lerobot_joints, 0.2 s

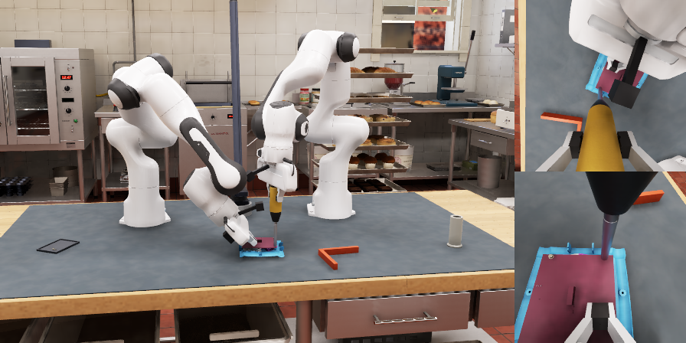R joints -11 43 49 127 112 7 -172, 457 -12 42, 9 69 -72, 99 -11 1, 0. L joints 26 6 10 136 1 37 -39, 472 55 189, 1 -5 -100, -96 -28 0, 37. Camera 2123 -259 612, -97 15 -20, 15 99 0
{"right_j1.pos": -10.5, "right_j2.pos": 42.5, "right_j3.pos": 48.8, "right_j4.pos": 126.5, "right_j5.pos": 111.8, "right_j6.pos": 7.2, "right_j7.pos": -171.9, "right_grip.pos": 0, "left_j1.pos": 26.1, "left_j2.pos": 5.6, "left_j3.pos": 10.0, "left_j4.pos": 135.8, "left_j5.pos": 1.5, "left_j6.pos": 36.7, "left_j7.pos": -39.2, "left_grip.pos": 46}

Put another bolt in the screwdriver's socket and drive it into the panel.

{"right_j1.pos": -10.5, "right_j2.pos": 42.6, "right_j3.pos": 48.8, "right_j4.pos": 126.5, "right_j5.pos": 111.8, "right_j6.pos": 7.2, "right_j7.pos": -171.9, "right_grip.pos": 1, "left_j1.pos": 26.1, "left_j2.pos": 6.1, "left_j3.pos": 10.0, "left_j4.pos": 136.3, "left_j5.pos": 1.5, "left_j6.pos": 35.4, "left_j7.pos": -39.9, "left_grip.pos": 33}
